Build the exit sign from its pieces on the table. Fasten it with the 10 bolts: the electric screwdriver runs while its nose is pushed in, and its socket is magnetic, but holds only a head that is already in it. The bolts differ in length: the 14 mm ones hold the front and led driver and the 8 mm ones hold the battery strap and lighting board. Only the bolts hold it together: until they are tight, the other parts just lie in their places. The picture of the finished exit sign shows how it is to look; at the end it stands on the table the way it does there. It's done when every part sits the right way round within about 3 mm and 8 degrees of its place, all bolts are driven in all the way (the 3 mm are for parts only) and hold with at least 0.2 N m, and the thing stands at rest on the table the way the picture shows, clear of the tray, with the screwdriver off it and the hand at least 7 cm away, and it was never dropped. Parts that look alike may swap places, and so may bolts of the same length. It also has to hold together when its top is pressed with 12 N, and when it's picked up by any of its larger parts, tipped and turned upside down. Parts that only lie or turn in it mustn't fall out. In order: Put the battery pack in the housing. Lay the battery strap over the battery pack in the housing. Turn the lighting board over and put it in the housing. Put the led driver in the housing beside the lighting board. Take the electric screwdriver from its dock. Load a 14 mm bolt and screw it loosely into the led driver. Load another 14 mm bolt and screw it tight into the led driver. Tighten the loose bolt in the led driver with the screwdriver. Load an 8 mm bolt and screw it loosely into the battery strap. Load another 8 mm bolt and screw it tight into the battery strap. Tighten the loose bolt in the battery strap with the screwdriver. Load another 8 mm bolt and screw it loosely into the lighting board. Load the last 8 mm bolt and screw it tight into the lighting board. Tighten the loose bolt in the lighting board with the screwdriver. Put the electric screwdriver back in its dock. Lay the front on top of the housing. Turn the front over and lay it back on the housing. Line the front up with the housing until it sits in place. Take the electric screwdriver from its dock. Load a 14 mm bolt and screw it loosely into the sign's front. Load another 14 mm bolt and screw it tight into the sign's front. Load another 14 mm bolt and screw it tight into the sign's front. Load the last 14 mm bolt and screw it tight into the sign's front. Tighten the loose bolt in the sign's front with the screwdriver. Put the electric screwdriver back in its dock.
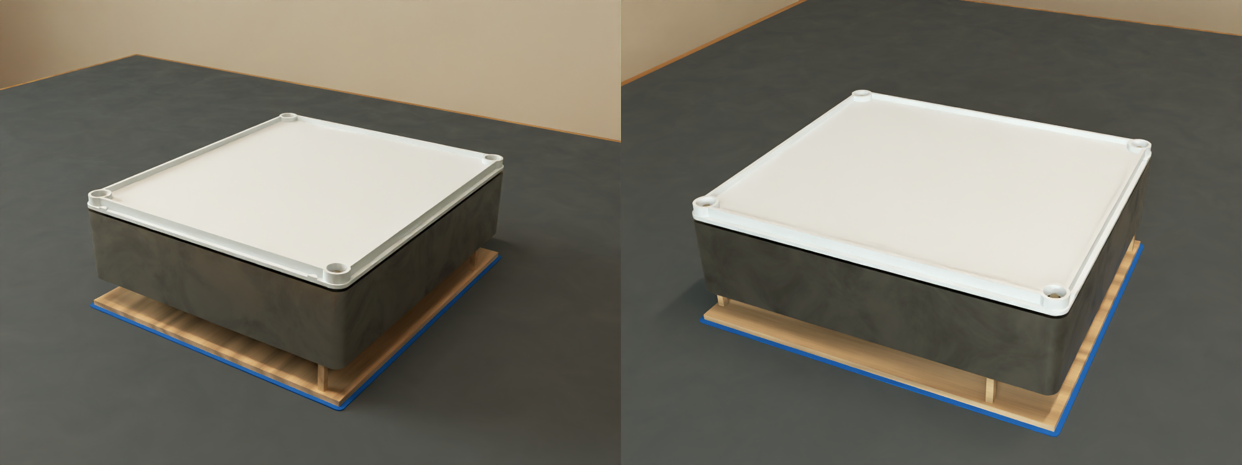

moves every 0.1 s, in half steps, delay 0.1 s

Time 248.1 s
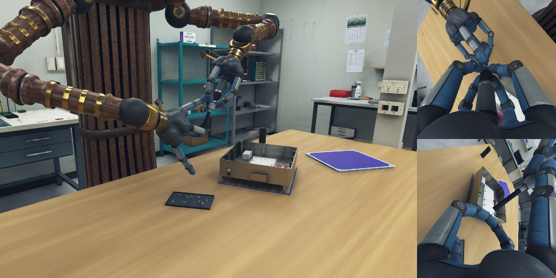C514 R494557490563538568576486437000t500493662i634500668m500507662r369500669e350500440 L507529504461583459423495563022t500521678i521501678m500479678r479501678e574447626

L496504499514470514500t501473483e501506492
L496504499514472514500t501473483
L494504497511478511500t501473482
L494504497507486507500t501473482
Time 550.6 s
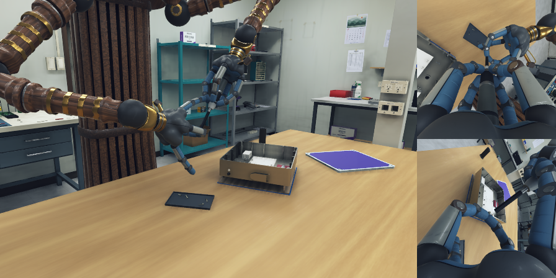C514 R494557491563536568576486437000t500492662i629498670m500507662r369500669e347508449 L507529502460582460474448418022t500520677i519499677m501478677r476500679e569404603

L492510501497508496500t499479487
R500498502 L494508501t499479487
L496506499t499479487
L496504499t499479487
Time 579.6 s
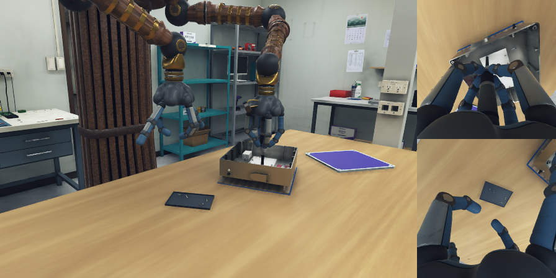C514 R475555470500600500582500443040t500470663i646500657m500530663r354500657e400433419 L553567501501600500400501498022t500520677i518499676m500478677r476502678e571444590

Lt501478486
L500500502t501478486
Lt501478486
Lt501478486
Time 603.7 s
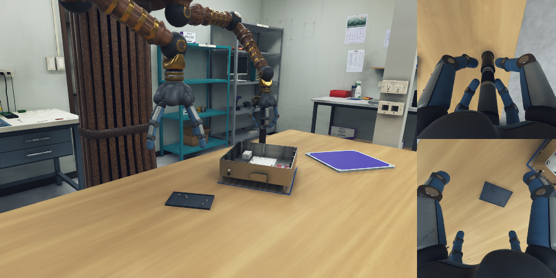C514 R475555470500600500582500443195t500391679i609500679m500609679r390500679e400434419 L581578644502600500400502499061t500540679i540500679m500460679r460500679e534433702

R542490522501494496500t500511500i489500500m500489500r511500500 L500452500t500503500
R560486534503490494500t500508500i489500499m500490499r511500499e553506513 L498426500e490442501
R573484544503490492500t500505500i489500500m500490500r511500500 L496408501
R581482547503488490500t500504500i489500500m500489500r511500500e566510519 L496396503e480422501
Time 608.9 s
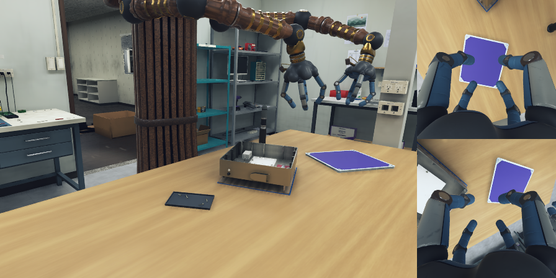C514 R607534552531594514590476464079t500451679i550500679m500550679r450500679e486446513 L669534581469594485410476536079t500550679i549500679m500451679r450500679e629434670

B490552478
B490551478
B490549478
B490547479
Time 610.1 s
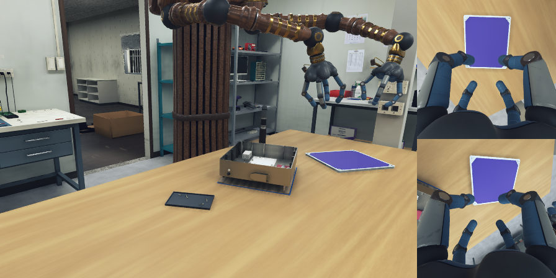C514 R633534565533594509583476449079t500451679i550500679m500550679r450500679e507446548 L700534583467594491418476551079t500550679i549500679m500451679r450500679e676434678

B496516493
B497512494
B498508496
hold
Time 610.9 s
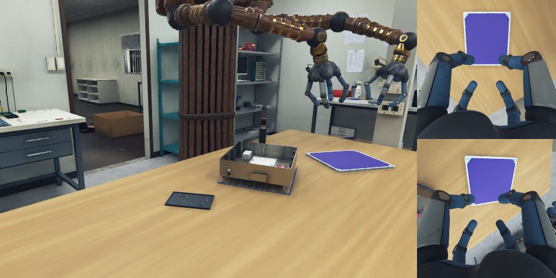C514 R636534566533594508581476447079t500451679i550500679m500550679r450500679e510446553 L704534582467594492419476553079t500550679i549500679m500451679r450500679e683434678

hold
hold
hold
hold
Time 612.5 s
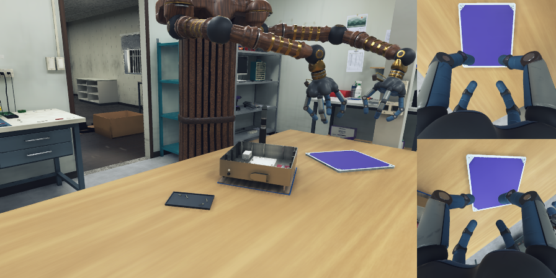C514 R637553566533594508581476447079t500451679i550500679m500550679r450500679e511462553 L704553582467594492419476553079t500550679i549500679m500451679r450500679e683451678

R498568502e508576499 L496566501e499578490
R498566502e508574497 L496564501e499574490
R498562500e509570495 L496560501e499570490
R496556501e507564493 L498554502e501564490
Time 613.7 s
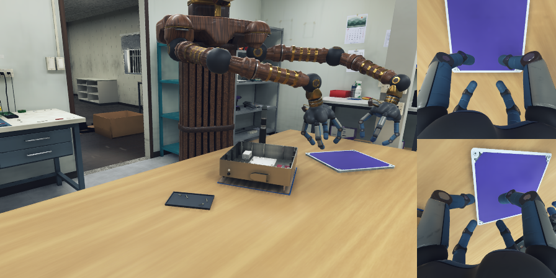C514 R637580566533594508581476447079t500451679i550500679m500550679r450500679e510492553 L704580583467594492419476553079t500550679i549500679m500451679r450500679e683481678

hold
hold
hold
hold
hold
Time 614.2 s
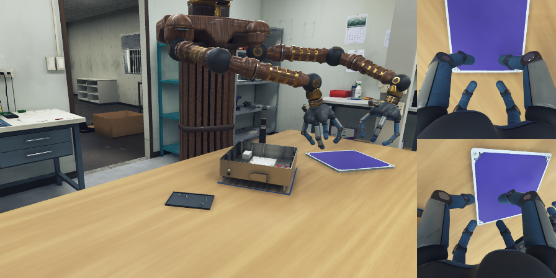C514 R637580566533594508581476447079t500451679i550500679m500550679r450500679e511492554 L704580583467594492419476553079t500550679i549500679m500451679r450500679e682481678

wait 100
R498500502
R498508500 L498504502
R500518500 L497514504
R500532502 L499530504
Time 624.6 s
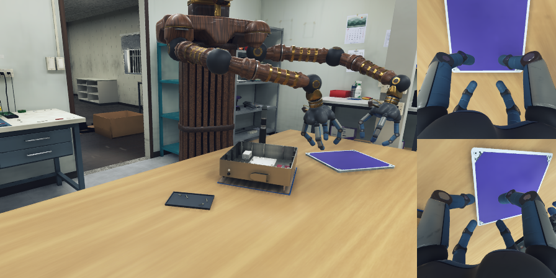C514 R637582566533594508581476447079t500451679i550500679m500550679r450500679e511493554 L704582583467594492419476553079t500550679i549500679m500451679r450500679e682481678

R501544504 L502544502
R502548502e514530514 L501550504
R500546502 L501548506
R499534504 L501534506e494524481
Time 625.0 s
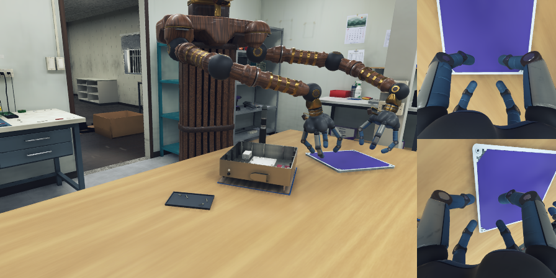C514 R638592566533594508581476447079t500451679i550500679m500550679r450500679e513498556 L705592583466594492419475553079t500550679i549500679m500451679r450500679e682488677

R499522504 L499520504
R499508504
hold
hold
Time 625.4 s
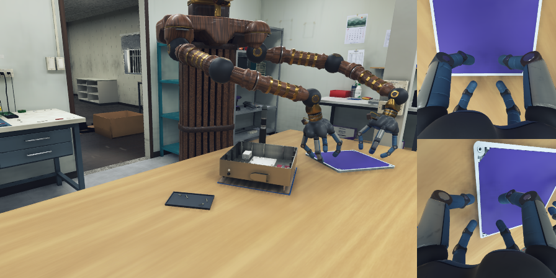C514 R638597567533594508581476447079t500451679i550500679m500550679r450500679e513502557 L705596584466594492419476553079t500550679i549500679m500451679r450500679e681491675

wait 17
R498500502 L496500499
R500504502500500498500 L496508499
R502510502 L496514499
R502514502500500498500 L494516497500498498500
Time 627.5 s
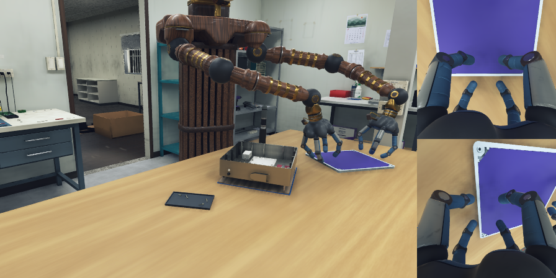C514 R638597567533594508581476447079t500451679i550500679m500550679r450500679e514502557 L705597584467594492419476553079t500550679i549500679m500451679r450500679e681491675

R501514504 L494514497
R498510502498500498500 L496508499
R498504502 L496502499
R500500502 L492500499r499499500
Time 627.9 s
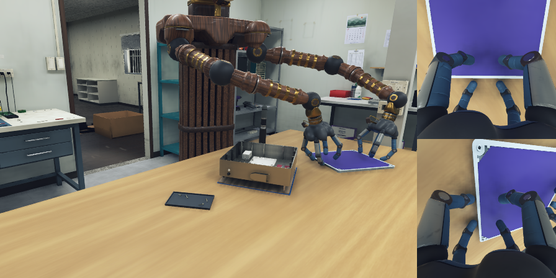C514 R639600567534594508581475447079t500451679i550500679m500550679r450500679e514505558 L705601583467594492418476552079t500550679i549500679m500451679r451501679e681493674

R503502504 L490500499
R507502505 L486500498
R509500505t500498501 L484500498
R509500505e519500513 L484500498498500500500m500499501
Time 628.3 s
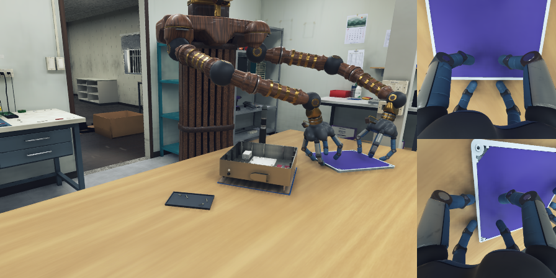C514 R640600568534594508581475447079t500451678i550500679m500550679r450500679e515505559 L703601583468594492418476552079t500550679i549500679m500451678r451500678e681493674

R509502505 L484500498
R511502506 L484502498
R511502508 Lm503501500
R509502507501500496500 L488504496r502503501
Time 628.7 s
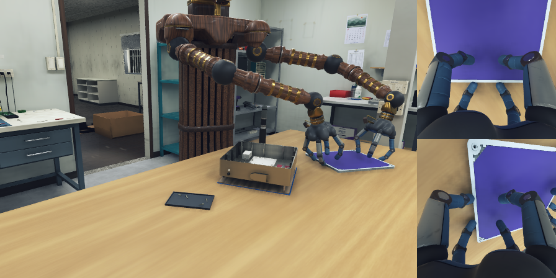C514 R641600568533594508582476448081t500449679i550500679m500550679r449498679e517504560 L701600582469595491418478552082t500550679i549500679m497448679r448497679e681492675

Lm505502500r503504501
Rt500504499i495500499m500495499r506503499
Rt500506498i492500498m500492498r509503498 Lm506503499r504505500
L488504498r504506500
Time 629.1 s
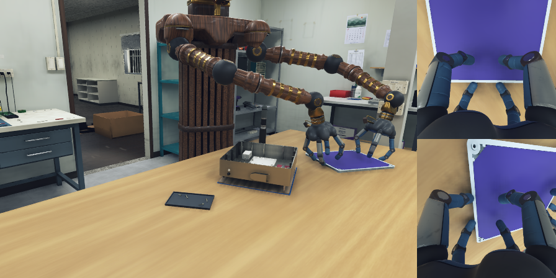C514 R641600568533594508582476448081t500448679i549500678m500549679r449497679e518504561 L701600582469595492418478552082t500550679i549500679m497448679r448497679e681492675

R507502507 Lm506504499r505506500
Ri499500500 Lm506504499
Lm506504500r505507500
Lm507505500
Rr507503499 Lm507505499r505508499
Rt500504500i501500500m500501500r506503499
Lm507505499r505508499
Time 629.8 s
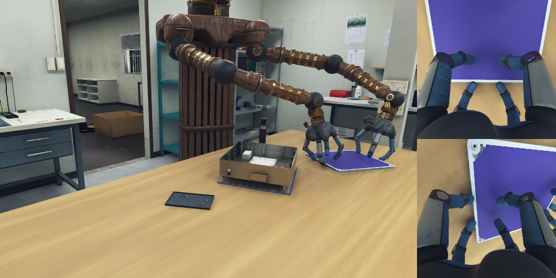C514 R641600568533594508582476448073t500449678i542500677m500542677r450497678e518504561 L702600582469595492418478552081t500550679i549500679m499449679r449498679e681492675

hold
Rm500501501r505503499 Lm507505499
Ri501500500 Lr505508499
Rt500503499m500501500
Rt500503500i502500501m500501500r504503499 Lm507506499r506509499
hold
Rt500505500i499500500m500499500r507504499
Rt500506499i497500499m500498499
hold
Rt500504499i500500499m501500500r506504499
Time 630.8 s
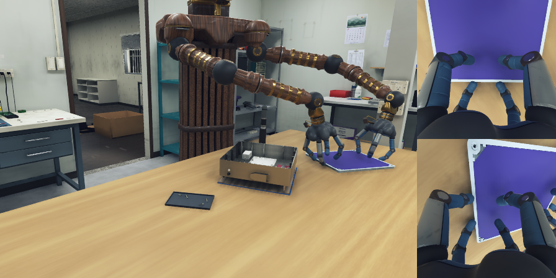C514 R641600568533594508582476448074t500449678i543500677m500543677r450497679e518504560 L702601582469595491418478552080t500550679i549500679m500450679r450499679e681492675

Rt500503500i502500501m500502501r504503499 Lr506509500
Ri503500501m500503501
Lm507506498
Rm500501500
Rr505504499 Lr506510499
Rt500504499i499500500m500499500
Rr506504499 Lr506510498
hold
Rt500505500i499500500m500498500r507504499
Rt500505499i498500499m500498499 Lm507506499
hold
Rt500504499i501500500m500501500r506504499
Rt500503500r505504499
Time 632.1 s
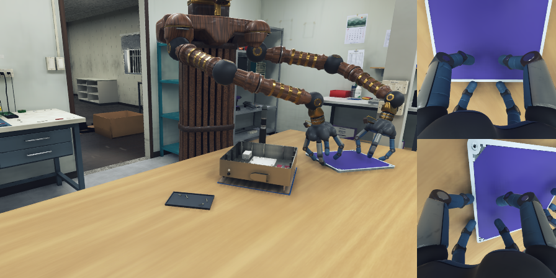C514 R641600568533594508582476448075t500449678i544500677m500543677r450497679e518504560 L702601582469595492418478553080t500550679i549500679m500450679r450500679e681492675

hold
Rt500504500i499500500m500499500r506504499
Ri499500500m500499500
hold
Ri501500500m500501500r505504499 Lm506506499
R507500507t500503499i502500500m500502500r504504499 L484498498
R509494507t500502500i503500501m500503501r503504500 L484492496
R509484507 L484486496
R507466507t500506499i498500500m500499500r507504499 L482468496
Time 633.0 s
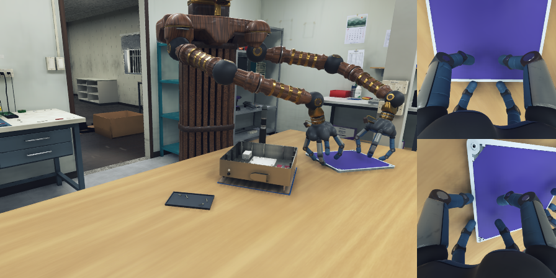C514 R642600568533594508582476448078t500447679i545500678m500545678r449497679e517504560 L702600582469595491418478553080t500550679i549500679m500450679r449501679e681492675

R505448507t500508499i496500499m500496499r510503498e503476494 L482450498e503478496
R505430507t500508498 L486432496r508508498
R505420505i499500500m500499500r509504498 L489422494
R505418507t500506498i502500500m500502500r507504498e503464492 L485418494r508507498e501466494
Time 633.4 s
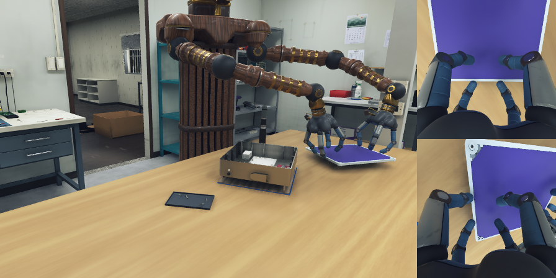C514 R642589568533594508582475448075t500447679i542500677m500542677r448496679e516499558 L702589582469595491418478553080t500550679i549500679m500450679r449501679e682486678

R501418506t500505499i503500501m500503501r506504499 L481418491499502504500
R488426500501504496500t500504499i504500501m500504501r505505499 L468428484499504504500r509507498
R470436496502508498500t500505498i501500500m500501500r507505498 L453444478499506504500m506505498e497476479
R455452492502508498500t500506499 L437460470499508504500
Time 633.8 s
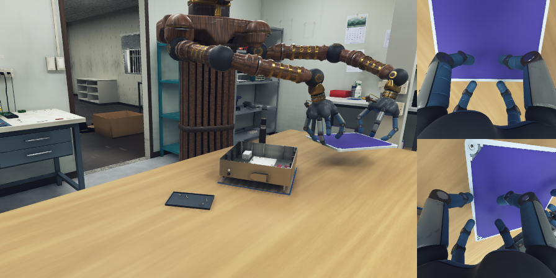C514 R639574567534594507580475446079t500446679i545500678m500545678r448495679e513490554 L699573580469595492419478554080t500550679i549500679m500450679r449501679e683476679

R441470490501510496500t500508498i497500499m500497499r509506498 L426474462499510504500
R431488491501512496500t500511498i493500498m500493498r513505497e437498470 L417490459499512504500r509506497e491504459
R431488489503514496500t500512497i492500498m500492498r515505496 L415492457499514504500
R431490487502514498500i495500498m500495498r514505496e438494478 L415494455499514504500m505506498r510507497
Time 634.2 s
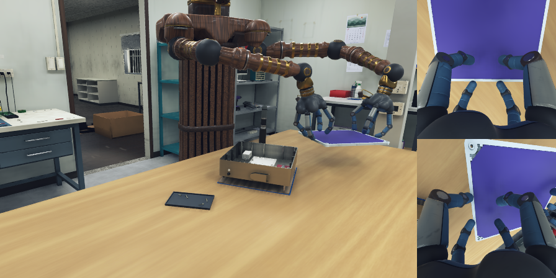C514 R624569564534594504576475440074t500447679i541500677m500541677r449495679e500485548 L685569572468595495424478561080t500550679i549500679m501450679r449500679e682472674

R433490485500512498500t500508498i501500500m500501500r510504497 L415492455499514504500r510507497
R431496487500512498500t500506499i505500502m500505502r508504499e440496484 L413496456499514504500e485506444
R431496485500512498500t500504499i506500502m500506502r506504499 L413498456499512504500
R429496485501512496500i506500502m500506502r505504499e435498487 L411500454500512502500m505507498
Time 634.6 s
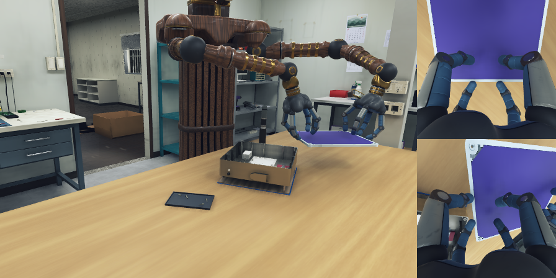C514 R608569560534594501569475432074t500448679i541500677m500541677r449496679e484482543 L670569562468595498430478568081t500550679i549500679m501449679r450500679e680472665

R427496486501514496500t500504499r504504499 L411500454500514502500m504508498e478512437
R429492485500514498500t500504499i503500501m500503501 L413496454499514504500
R431490485500512498500i501500500m500501500r505505499e438496496 L417494457499512504500m504508499
R431494487500512498500t500506499i499500500m500499500r506505499 L417494459500512502500
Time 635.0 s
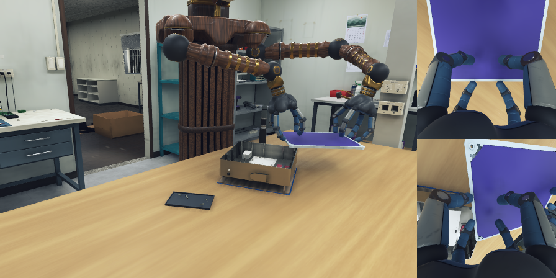C514 R592569556535594497562475426079t500447679i546500678m500545678r449495679e468481540 L653569552467594501438477575080t500550679i549500679m501450678r450501679e676472654

R431496487500514498500i498500499m500498499r507505498e437498500 L416494461500514502500m503507499
R431500487500514498500 L415496459500514502500r509504498
R431496485500514498500e437498504 L415494455500512502500e462512433
R429496485500514500500t500504499i501500500m500501500r506504498 L411494456502512502500m502506499
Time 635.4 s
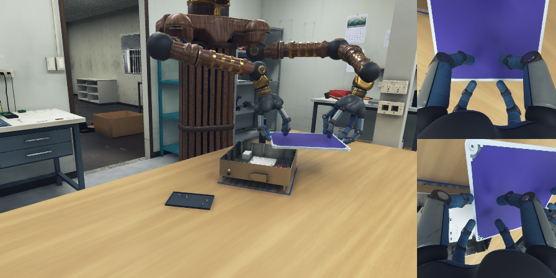C514 R576569553535594494554475420077t500448679i544500677m500544677r449496679e453480540 L637568542467594504445477581079t500550679i549500679m502451679r451502679e671473642

R431496485500512500500r505504499e438496508 L411492456500514502500r509503498e455510431
R434496483498512498500i502500501m500502501r504503499 L411494458500514502500m501505499
R434496481498514498500e438498512 L409496458500512502500
R436494479500514498500r506504499 L409494456500512502500m501505498r508503497
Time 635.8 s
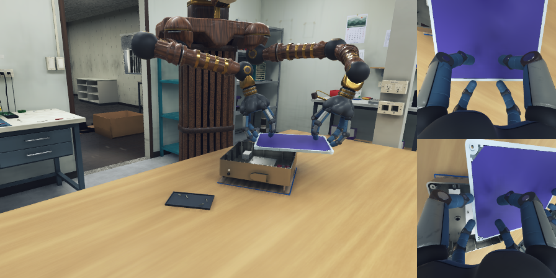C514 R560569549534594491546475415078t500447679i546500678m500545678r449496679e438479542 L620568532468594508453477585079t500550679i549500679m501451679r450501679e662474629

R438494484500514498500t500505499i498500500m500498500r507504499e444496515 L411498458500514502500r509503497e439516429
R438496484498512498500i498500499m500498499r507504498 L411502458500514502500m501506498r509503497
R438494482498512498500 L411500458500512502500
R440498482500514500500i501500500m500501500r506504499e447498519 L412504460500512502500e429518438
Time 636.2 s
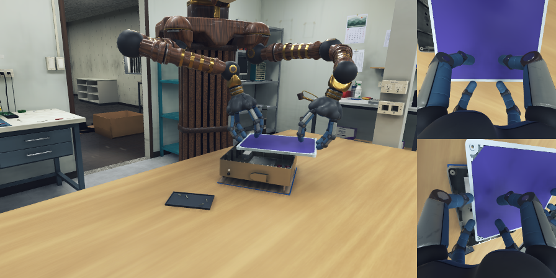C514 R545569545533594487538475411077t500448679i544500678m500544678r448495679e423477546 L603568522469594511462477590081t500550679i549500679m500450679r450500679e651476615

R442502484500512500500t500504499 L418506465500512502500m501507498
R453508486498510498500t500505499e459504519 L431512473500510502500
R467512490498508498500 L446516479500506502500e446524463
R483508492 L463512487500504502500
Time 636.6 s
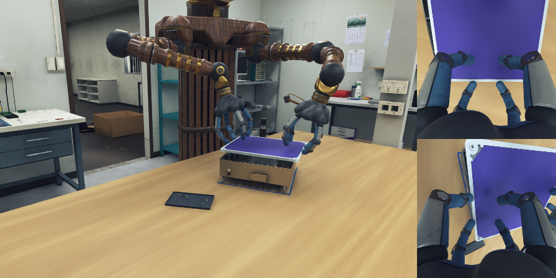C514 R533571541532594485530475408078t500447679i545500678m500545678r448495679e411477550 L588571514470594514470477592081t500550679i549500679m500449679r450500679e638480604

R492506497 L476508497
R500506502498502498500t500504499 L485510506r510504497
R506496499498502498500r505505498 Lm502508498
Ri501500500m500501500 Lr511504497
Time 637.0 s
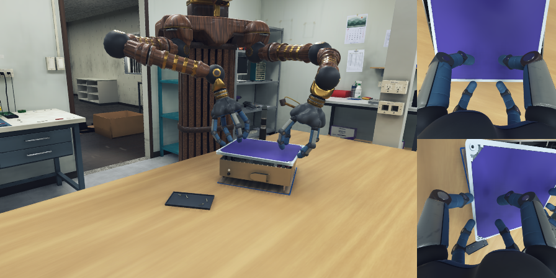C514 R530573540531594484529475407078t500447679i545500678m500545678r448495679e408478552 L585573512470594514471477593081t500550679i549500679m500449679r449500679e633481601

hold
Rt500506499i499500500m500499500r507505499
Ri497500499m500497499r508505498
Rt500507498i496500499m500496499r509505498
Lm502509498
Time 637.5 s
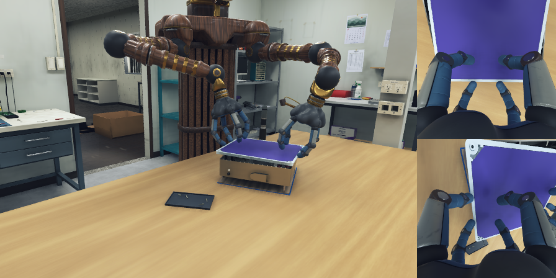C514 R530573540531594485529475407077t500447679i544500678m500544677r448496679e408477552 L585573512470594514471477593081t500550679i549500679m500449679r449500679e633481601

Rt500506498i499500500m500499500r508504498 Lr512505497
Rt500505499i502500501m500502501r506504499
Rt500504499i503500501m500503501
Rr505504499
Rt500504499i502500500m500502500 Lm502509497
Rm500501500 Lr513505497
Rt500505499i499500500m500499500r507504499
Rt500507498i497500499m500497499r509505498
Rt500508498i496500499m500496499r510505498
Rr509505498 Lm502509498
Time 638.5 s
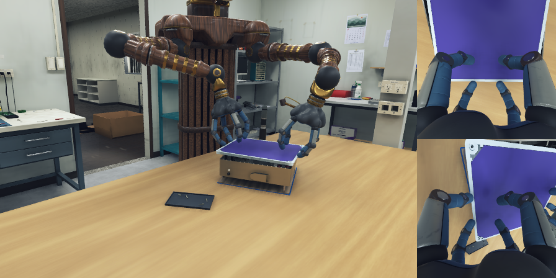C514 R530573540531594484529475407077t500447679i544500677m500544677r449496679e408477552 L585573512470594514471477593080t500550679i549500679m500450679r450500679e633481601

Rt500507499i499500500m500499500
Rt500506499i501500500m500501500r507504498
Rt500505499i503500501m500503501r506504499
Rt500504499i504500501m500504501r505504499
Rt500503499r504504499
Ri503500500m500503500
Rt500505499i501500500m500501500r505505499
Rt500507498i497500499m500497499r508505498
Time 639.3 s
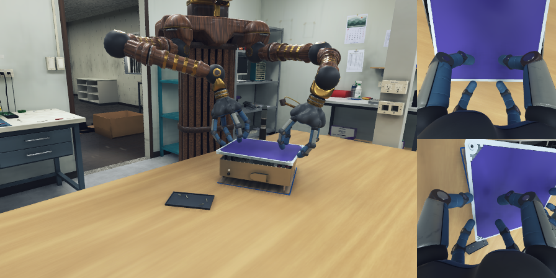C514 R530573540531594484529475407080t500447679i547500678m500546678r448495679e408477552 L585573512470594514471477593080t500550679i549500679m500450679r450500679e633481601

Rt500510498i492500498m500492498r512505497 Lr513504497
Ri492500498m500492498r513505497
Ri495500499m500495499r512505497
Rt500507498i501500500m500501500r509504497
Rt500505498i504500501m500504501r507504498
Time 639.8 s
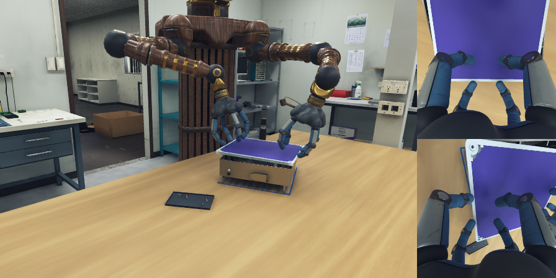C514 R530573540531594485529475407071t500448679i539500676m500539676r449496679e408477552 L585573512470594514471477593080t500550679i549500679m500450679r450500679e633481601

Rt500504499i506500502m500506502r505504499
Rt500503499r504504499
Ri504500501m500504501
Ri502500500m500502500
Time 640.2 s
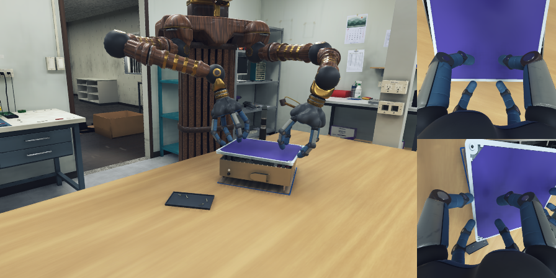C514 R530573540531594484529475407078t500447679i545500678m500545678r449495679e408477552 L585573512470594514471477593080t500550679i549500679m500450679r450500679e633481601

Rt500505499i499500500m500499500r506505499 Lm501509498r513504496
Rt500508498i496500499m500496499r509505498
Rt500510498i493500498m500493498r512505497
Rt500509498i495500498m500495498r511505497 Lm501509497
Rt500507499i499500500m500499500r509504498
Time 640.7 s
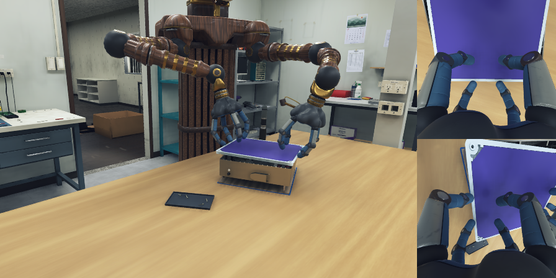C514 R530573540531594485529475407073t500448679i541500677m500541677r449496679e408477552 L585573512470594514471477593080t500550679i549500679m500450679r450500679e633481601

Rt500505499i503500501m500503501r507504499
Rt500504499i505500502m500505502r506504499
Rt500504499i505500501m500505501r505504499 Lr512505496
R506498499t500503499i504500501m500504501r504504499 L489498505m501509498
R504500497i503500500m500503500r503505499 L490500503
